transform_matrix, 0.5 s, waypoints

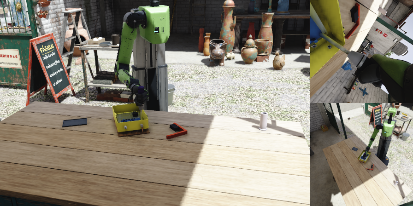R 595 -314 955, 78 -63 -7, 62 78 -10, 0, tips 37 65 102, 20 34 73, 6 33 72, -9 30 66. Base. Camera 2179 -751 1590, -88 30 -37, 33 94 -3
matrix: -0.114 0.619 0.777 0.595 -0.038 0.779 -0.626 -0.314 -0.993 -0.101 -0.065 0.955; gripper: 0.000; thumb: 0.037 0.065 0.102; index: 0.020 0.034 0.073; middle: 0.006 0.033 0.072; ring: -0.009 0.030 0.066
base: 0.000 0.000 0.000

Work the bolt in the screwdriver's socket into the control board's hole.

matrix: -0.114 0.618 0.777 0.598 -0.036 0.780 -0.625 -0.314 -0.993 -0.100 -0.067 0.955; thumb: 0.034 0.072 0.097; index: 0.022 0.045 0.055; middle: 0.005 0.045 0.056; ring: -0.010 0.043 0.053
base: 0.000 0.000 -0.001
